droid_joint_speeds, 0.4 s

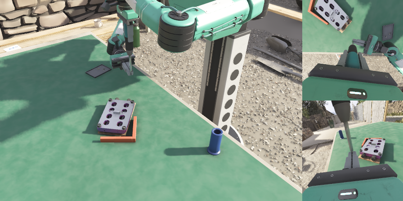R joints 8 49 -42 118 -63 33 -81, 416 -75 867, 17 97 -17, 99 -17 0, 2. L joints 89 9 -82 111 91 -98 -88, 420 -67 1041, -1 1 -100, -16 -99 -1, 34. Torso joints 648. Base. Camera 975 887 1527, -46 -66 -59, -82 57 0

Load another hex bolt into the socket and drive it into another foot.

[0.01, 0.02, 0.00, 0.02, 0.00, 0.00, 0.02, 1.00, 0.00, 0.00, 0.00, 0.00, 0.00, 0.00, 0.00, 0.78, 0.000, 0.000, 0.000, 0.000]
